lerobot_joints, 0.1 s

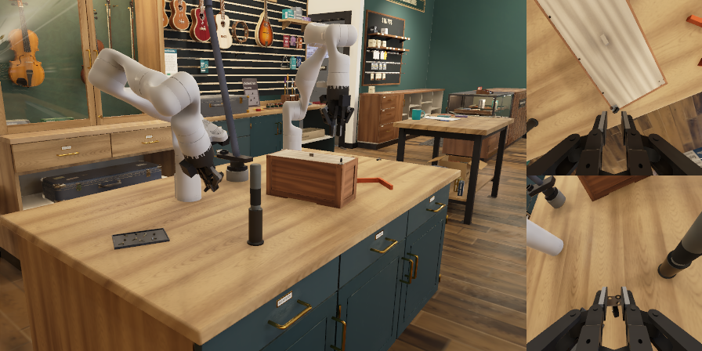R joints 108 -66 110 71 29 101 91, 420 -554 173, -26 55 -79, 95 -1 -32, 19. L joints 35 40 -9 55 6 85 -17, 508 -41 275, 0 -1 -100, 43 90 -1, 20. Camera 1226 -1304 464, -62 75 -24, 77 64 1
{"right_j1.pos": 107.9, "right_j2.pos": -66.0, "right_j3.pos": 109.7, "right_j4.pos": 71.3, "right_j5.pos": 28.8, "right_j6.pos": 101.5, "right_j7.pos": 90.8, "right_grip.pos": 22, "left_j1.pos": 35.1, "left_j2.pos": 39.9, "left_j3.pos": -9.3, "left_j4.pos": 55.3, "left_j5.pos": 5.6, "left_j6.pos": 84.9, "left_j7.pos": -17.4, "left_grip.pos": 23}

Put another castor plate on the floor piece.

{"right_j1.pos": 106.8, "right_j2.pos": -63.3, "right_j3.pos": 110.8, "right_j4.pos": 76.0, "right_j5.pos": 22.5, "right_j6.pos": 99.6, "right_j7.pos": 80.2, "right_grip.pos": 0, "left_j1.pos": 36.3, "left_j2.pos": 38.5, "left_j3.pos": -7.3, "left_j4.pos": 55.9, "left_j5.pos": 4.2, "left_j6.pos": 85.6, "left_j7.pos": -26.5, "left_grip.pos": 23}
